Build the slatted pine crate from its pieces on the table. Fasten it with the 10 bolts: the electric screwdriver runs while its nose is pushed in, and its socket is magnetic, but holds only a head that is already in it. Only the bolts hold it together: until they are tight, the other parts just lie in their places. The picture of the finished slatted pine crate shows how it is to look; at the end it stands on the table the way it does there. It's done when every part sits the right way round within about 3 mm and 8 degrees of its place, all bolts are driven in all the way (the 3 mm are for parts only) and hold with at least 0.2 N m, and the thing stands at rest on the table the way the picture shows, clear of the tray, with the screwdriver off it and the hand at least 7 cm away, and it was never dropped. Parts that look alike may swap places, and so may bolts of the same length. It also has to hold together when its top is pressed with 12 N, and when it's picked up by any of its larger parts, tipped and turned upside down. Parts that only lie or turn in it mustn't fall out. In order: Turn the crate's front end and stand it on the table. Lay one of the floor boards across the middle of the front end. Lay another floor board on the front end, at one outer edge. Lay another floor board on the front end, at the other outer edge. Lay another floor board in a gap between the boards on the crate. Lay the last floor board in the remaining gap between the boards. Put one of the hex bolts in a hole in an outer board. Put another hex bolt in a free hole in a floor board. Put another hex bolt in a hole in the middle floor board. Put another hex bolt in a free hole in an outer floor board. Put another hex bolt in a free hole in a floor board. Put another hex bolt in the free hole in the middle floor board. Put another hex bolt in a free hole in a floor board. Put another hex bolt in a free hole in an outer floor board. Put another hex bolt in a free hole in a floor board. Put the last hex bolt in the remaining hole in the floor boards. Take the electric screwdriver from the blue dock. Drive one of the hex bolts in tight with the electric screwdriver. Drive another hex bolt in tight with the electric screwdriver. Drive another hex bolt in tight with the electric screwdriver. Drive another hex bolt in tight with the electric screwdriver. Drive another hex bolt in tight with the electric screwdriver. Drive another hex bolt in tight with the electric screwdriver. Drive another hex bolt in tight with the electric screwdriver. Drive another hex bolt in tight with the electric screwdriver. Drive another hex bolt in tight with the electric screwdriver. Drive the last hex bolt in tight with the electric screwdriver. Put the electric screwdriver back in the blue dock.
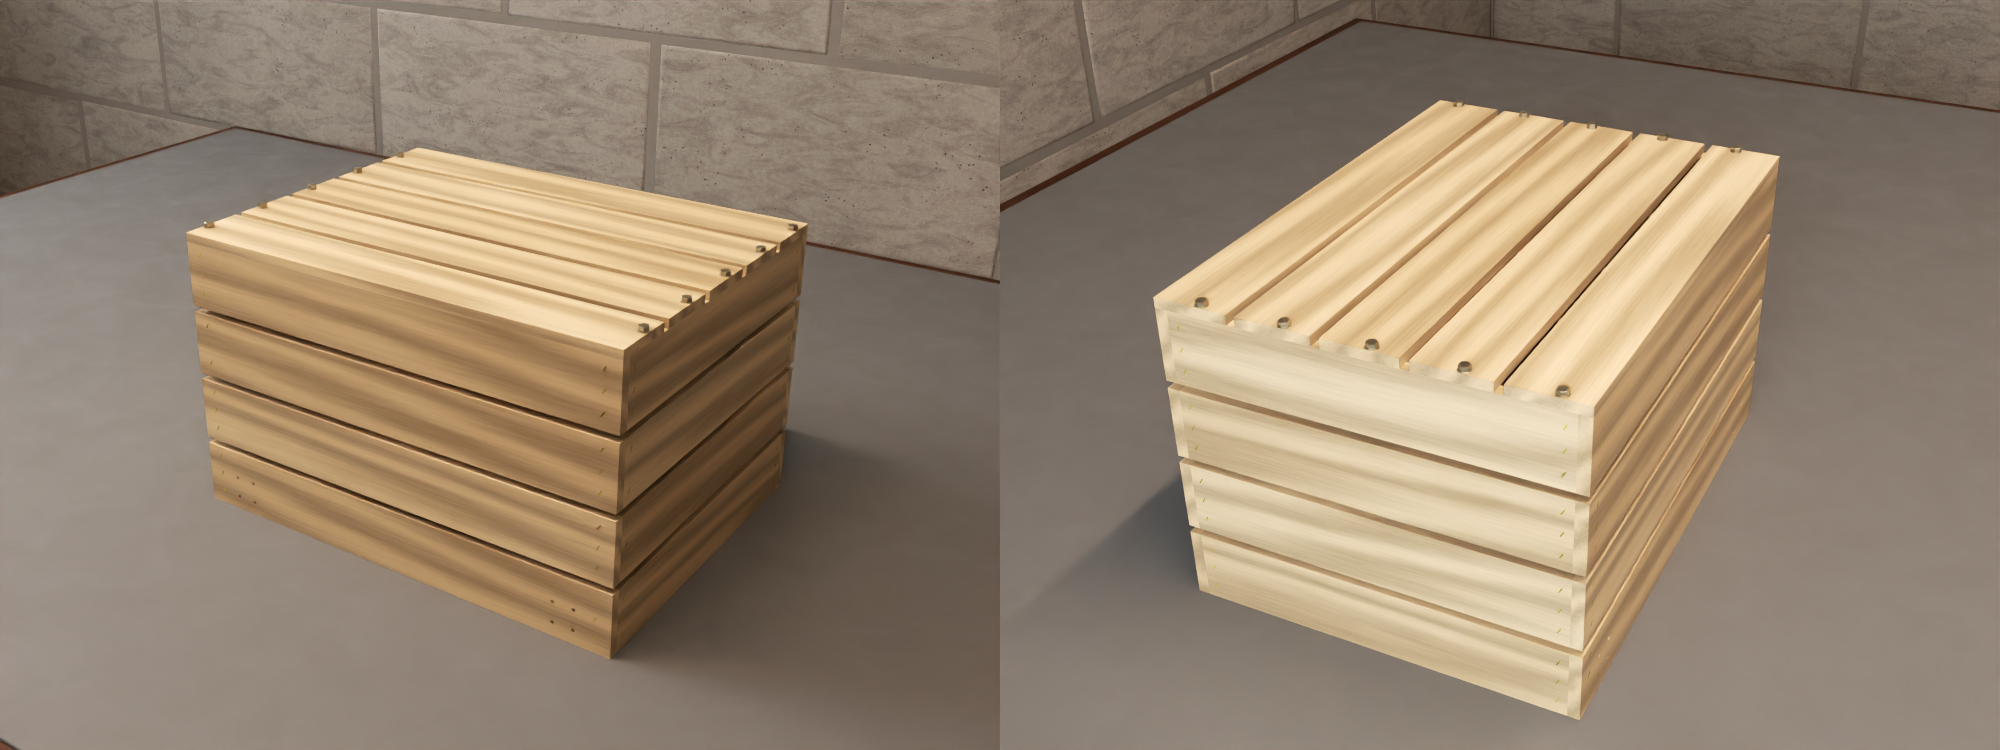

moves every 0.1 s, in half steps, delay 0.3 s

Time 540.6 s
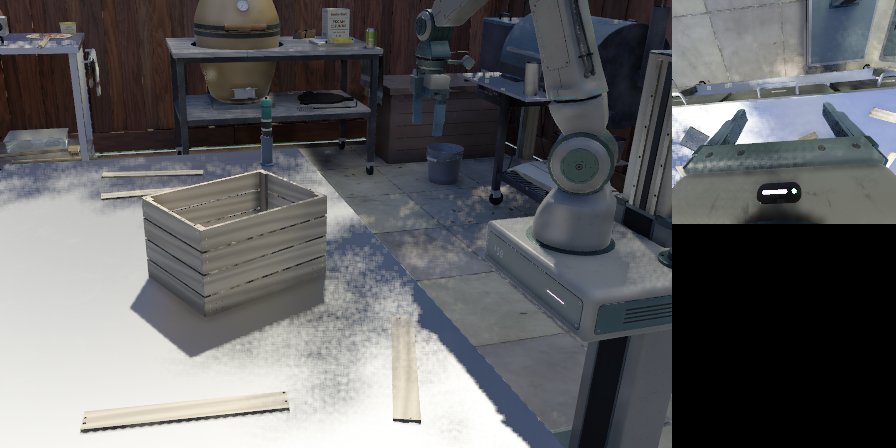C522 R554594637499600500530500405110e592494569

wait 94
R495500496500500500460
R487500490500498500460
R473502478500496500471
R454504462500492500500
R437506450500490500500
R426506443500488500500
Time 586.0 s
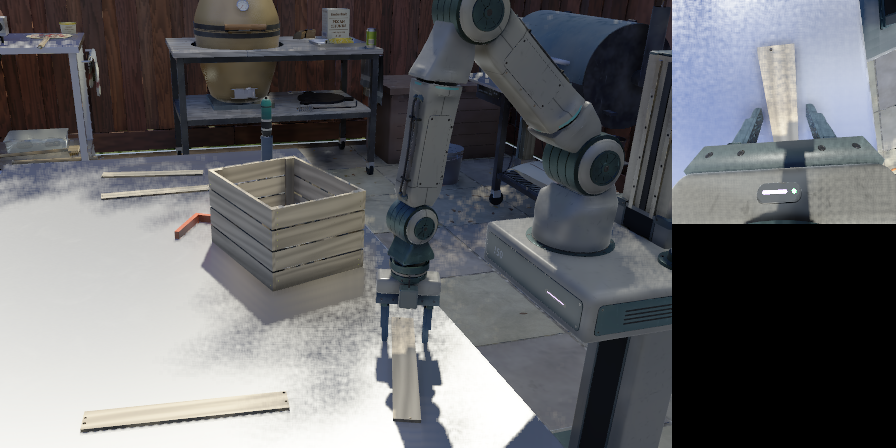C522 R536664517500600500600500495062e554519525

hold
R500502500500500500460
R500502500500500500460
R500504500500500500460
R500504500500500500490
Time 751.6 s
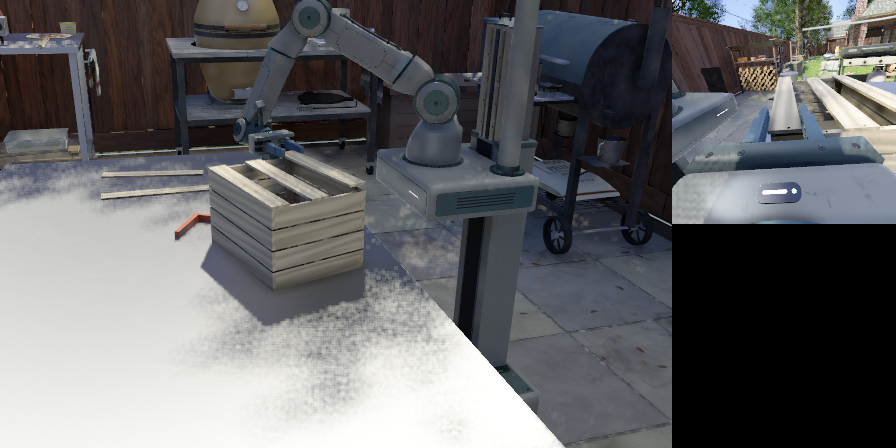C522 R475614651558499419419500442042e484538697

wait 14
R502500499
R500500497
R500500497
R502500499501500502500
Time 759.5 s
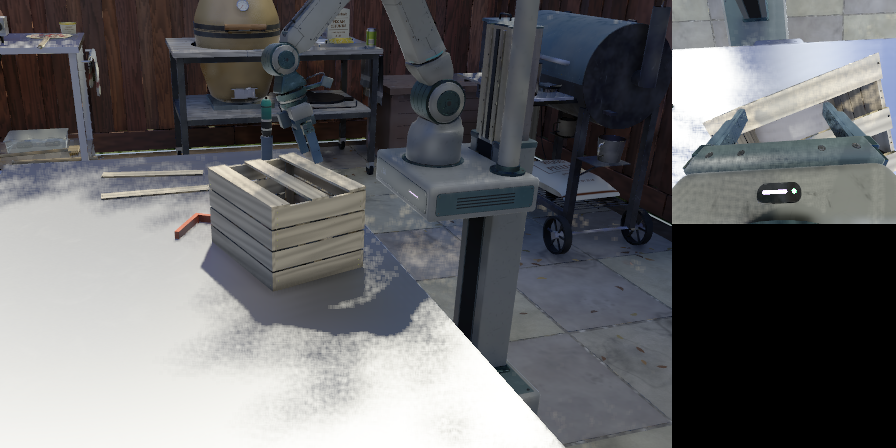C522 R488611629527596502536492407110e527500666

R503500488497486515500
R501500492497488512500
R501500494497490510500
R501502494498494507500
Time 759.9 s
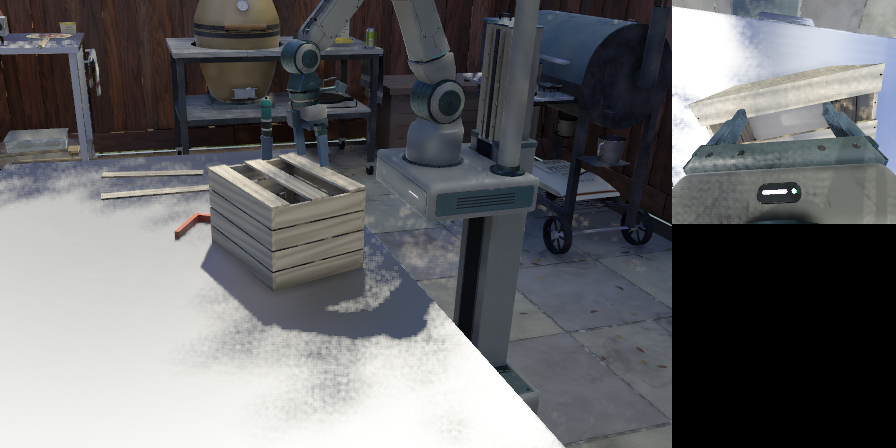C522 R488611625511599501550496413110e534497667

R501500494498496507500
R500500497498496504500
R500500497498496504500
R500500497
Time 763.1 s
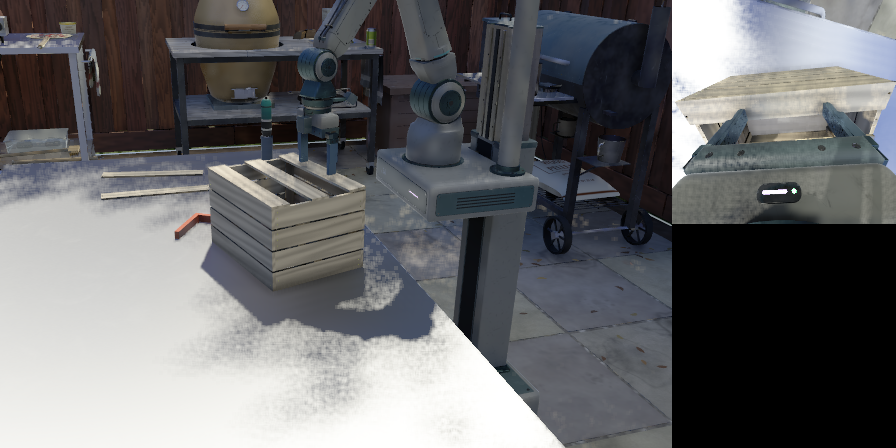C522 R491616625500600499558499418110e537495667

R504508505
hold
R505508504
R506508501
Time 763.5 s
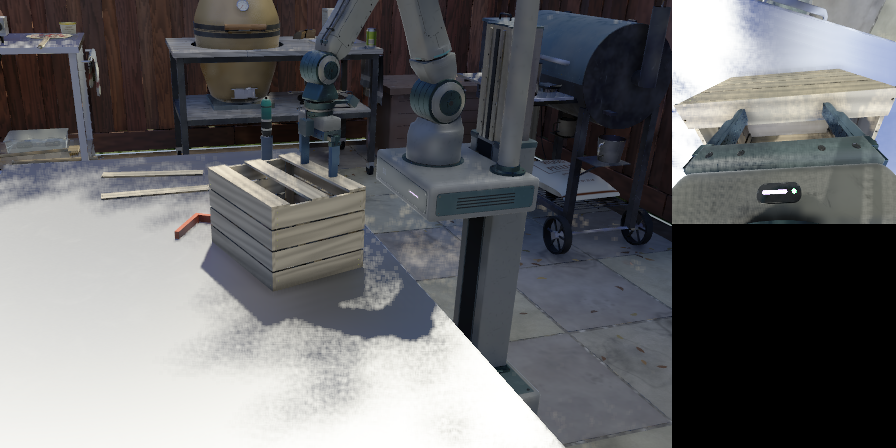C522 R492617626500600500559500419110e537495667

R506508501499502498500
hold
hold
hold
R504508499
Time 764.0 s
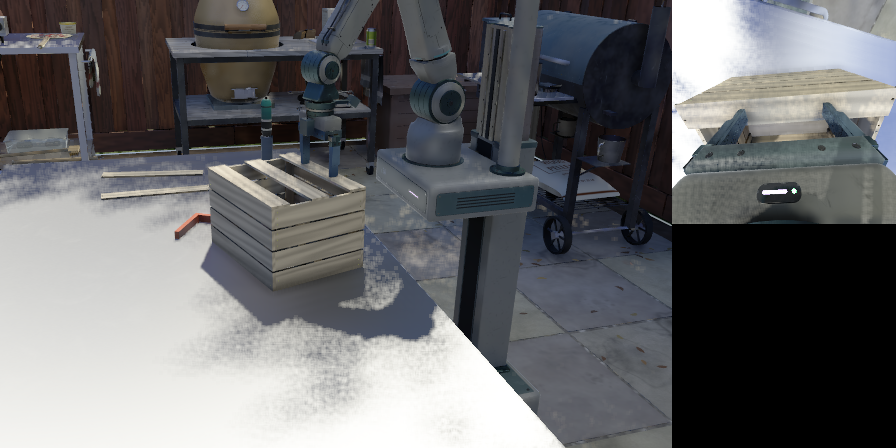C522 R492617626499600500559500419110e538495667

R503508498
R505508496
R506508498
hold
R506508501
R503508498
hold
R504508499
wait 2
R503504500
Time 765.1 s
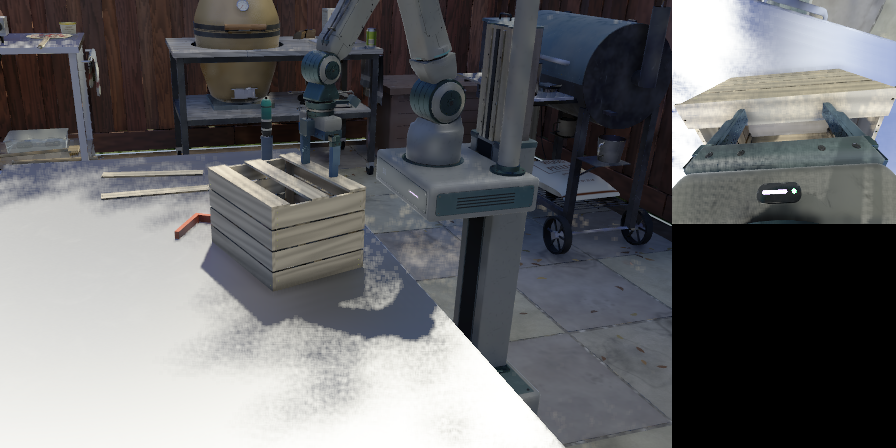C522 R492617626499600500558500419110e538495667

R503494500
R503484500
R502476499
R499478498
R499482498
R500488500
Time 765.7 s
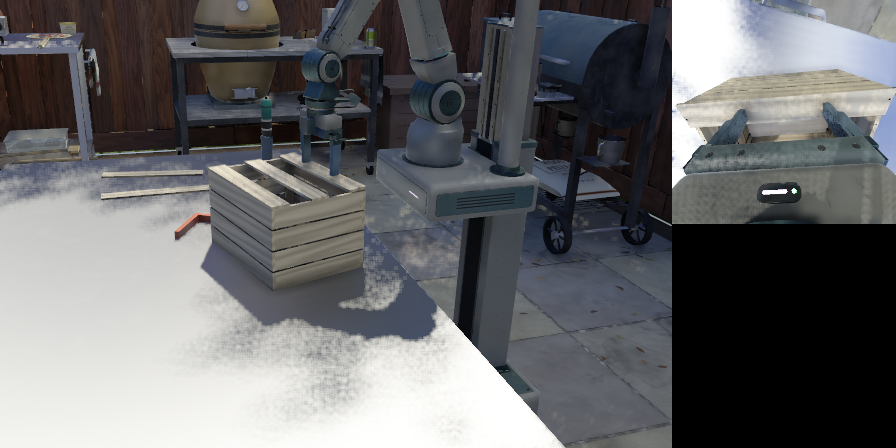C522 R492616626500600499558500419110e539495668

hold
R500498500
hold
hold
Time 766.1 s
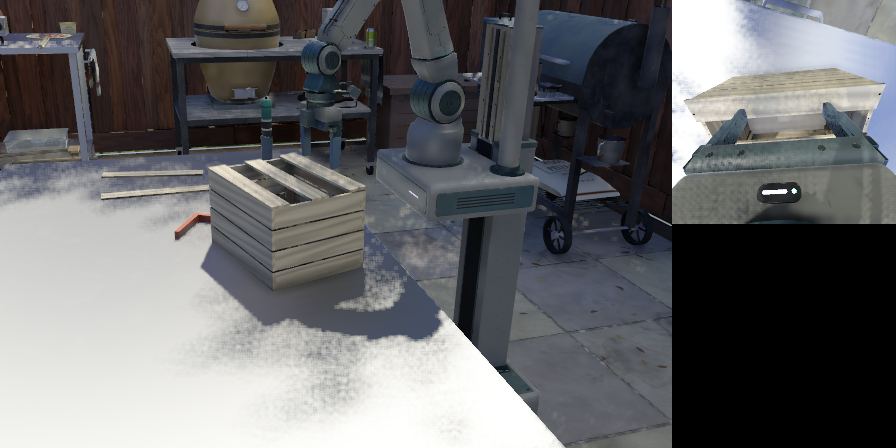C522 R492612626500600499558499419110e541494669

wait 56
R501508502
R500518503
R500524503
R498524501
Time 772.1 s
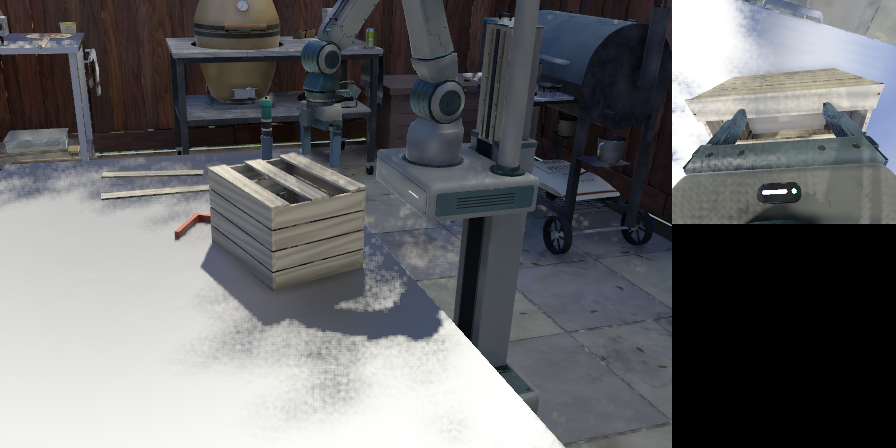C522 R492612626500600499558499419110e541494669

R498520501
R500514503
R501506502
R500508500
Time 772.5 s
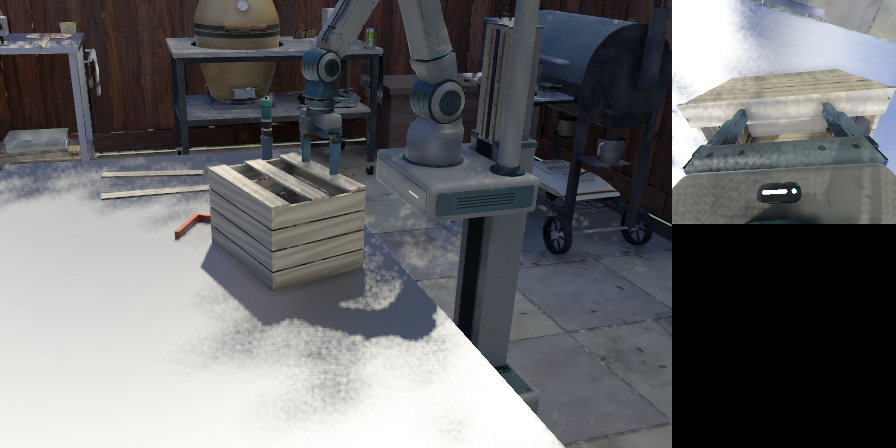C522 R492617626500600499558499419110e539495668

hold
hold
R500508500499498498500
R499508498
hold
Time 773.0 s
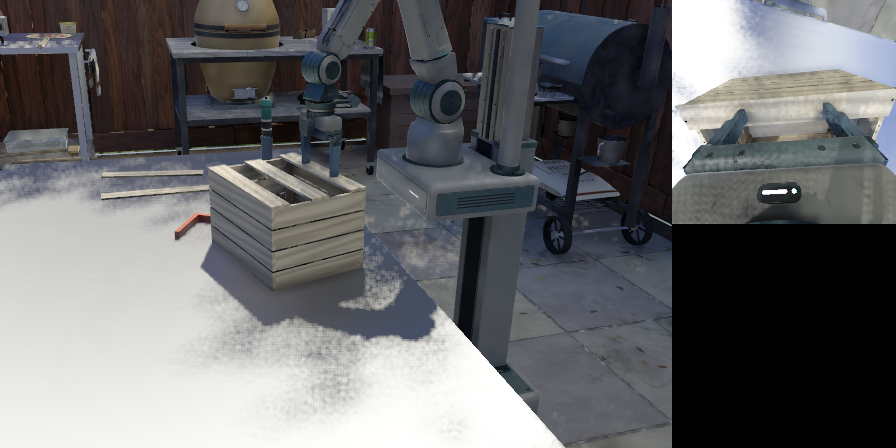C522 R492617626499600500558500419110e538495667

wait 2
R498508497
R499508496
R500508497
hold
R502506499
R499508498
R498508497
hold
R500506497
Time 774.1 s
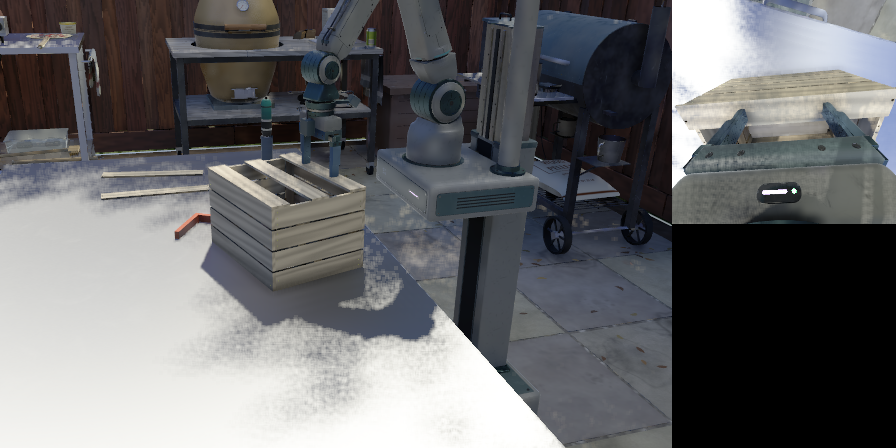C522 R492617626500600500558500419110e538495667

hold
hold
R500496497
R500486497
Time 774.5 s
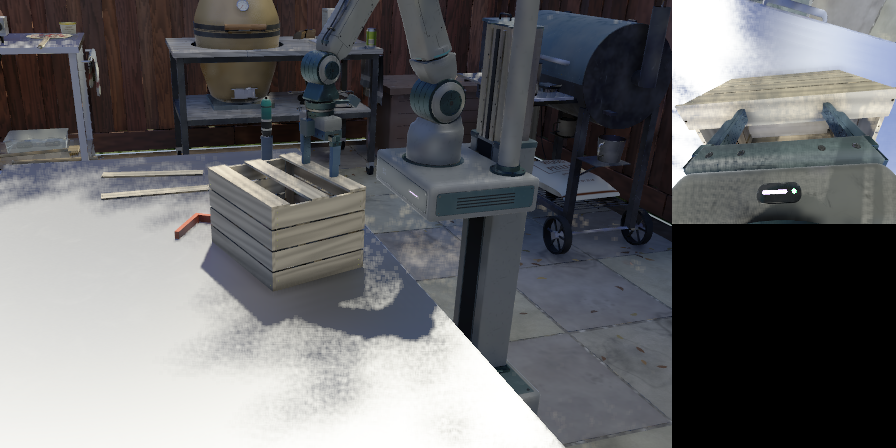C522 R492617626500600500558500419110e538495667

R499476498
R500474500
R499480498
R499488498
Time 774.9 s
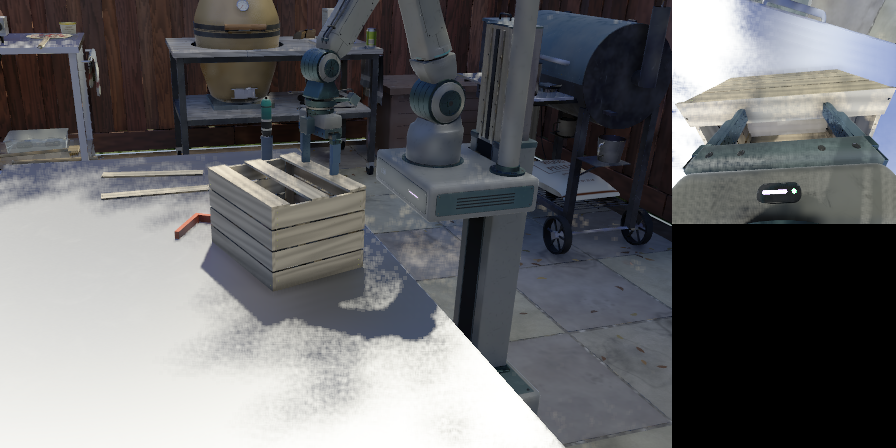C522 R492615626500600499559500419110e539495667

R500492500
hold
hold
R500500500
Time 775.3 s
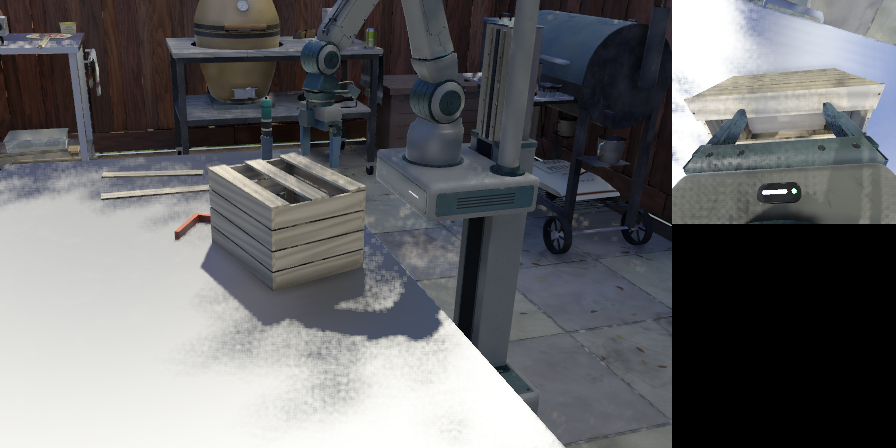C522 R492612625500600499559499419110e541494669

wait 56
R501504502
R501514502
R502522503
R501524504
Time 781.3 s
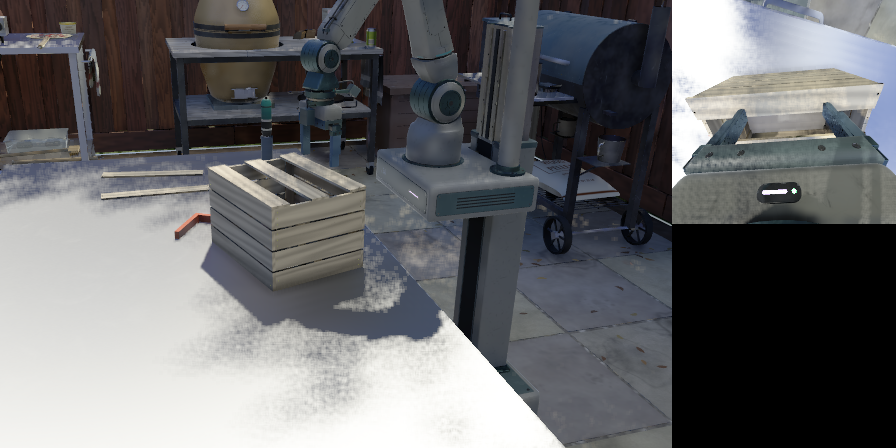C522 R492611625500600499559499419110e541494669

R501520504
R500514503
R501510502
R500508500
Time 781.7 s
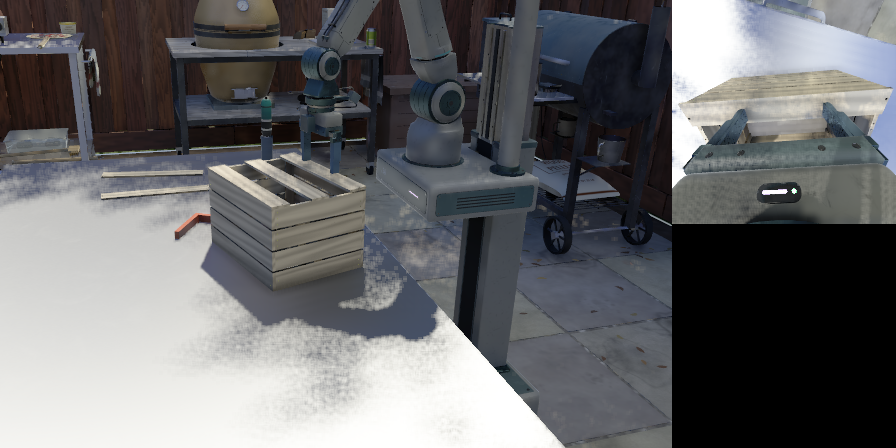C522 R492616626500600499559499419110e539495668

hold
hold
R500504500499502498500
hold
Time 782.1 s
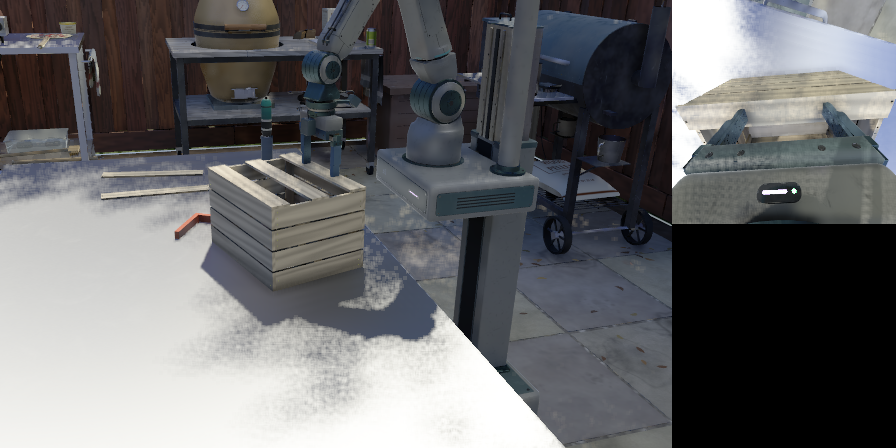C522 R492617626500600500559500419110e538495667

hold
hold
hold
hold
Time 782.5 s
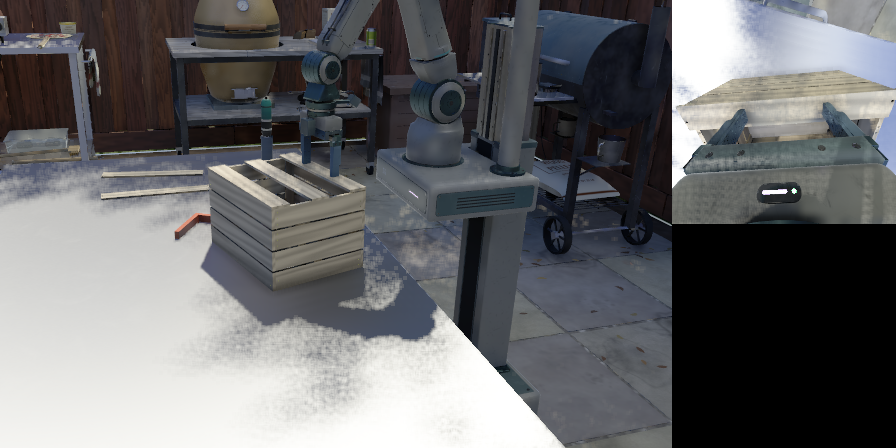C522 R492617626500600500558500419110e538495667

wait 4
R502504499
R500504497
R499504496
hold
R499504498
R499504498
R498504497
R499504496
R502504496
R503504498
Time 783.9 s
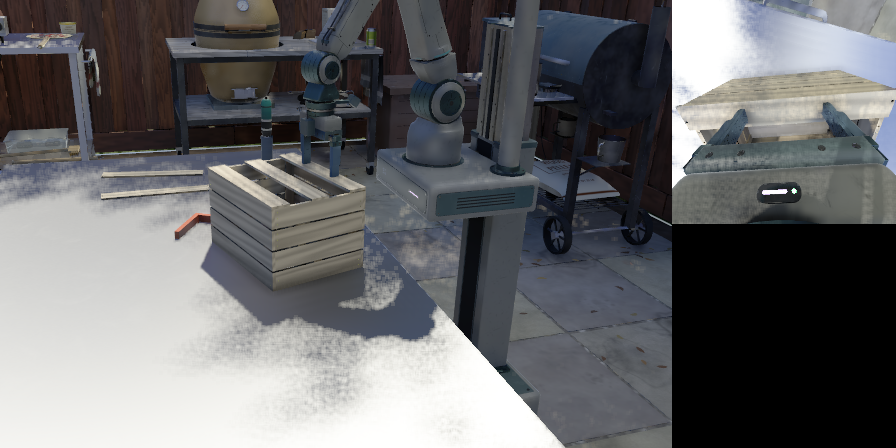C522 R492617626500600500558500419110e538495667

R503502500
R500500503
R497502500
R496504498
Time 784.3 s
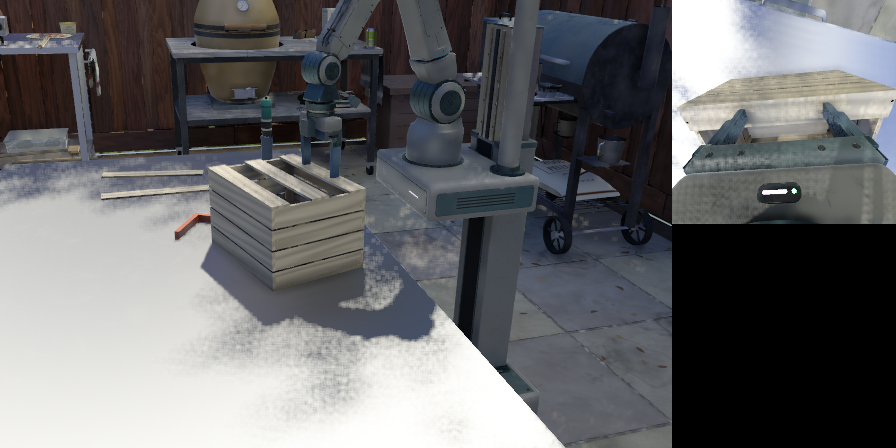C522 R492618626500600500558500419110e537495667

R499504498500498500500
R500504500
hold
hold
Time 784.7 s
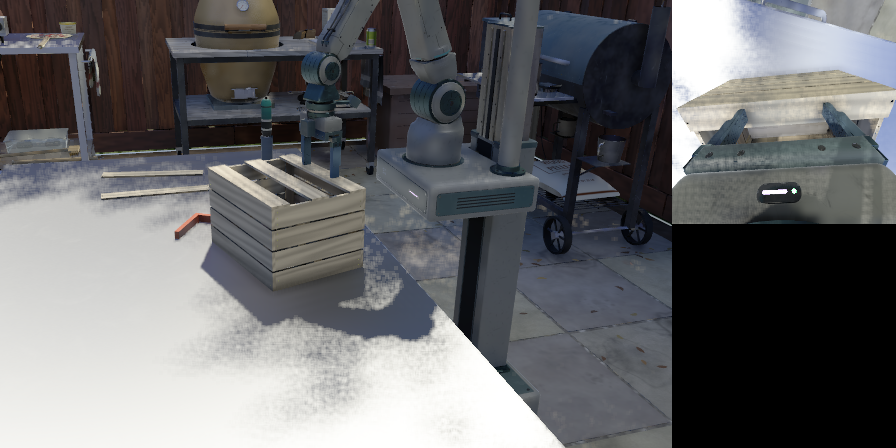C522 R492618626500600500558500418110e537496667

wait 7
R500502500
R500494500
R498484501
R499476498497500500500
R499476498
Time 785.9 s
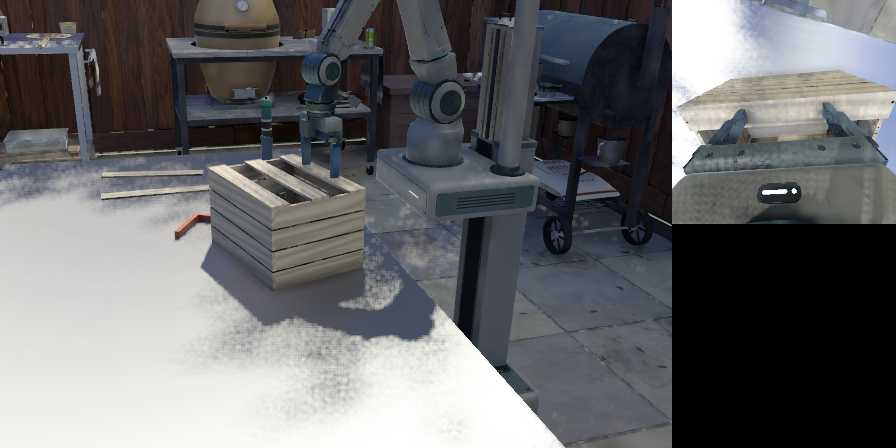C522 R492618626500600500559500419110e537495667

R499482498
R499486498
R500490500
hold
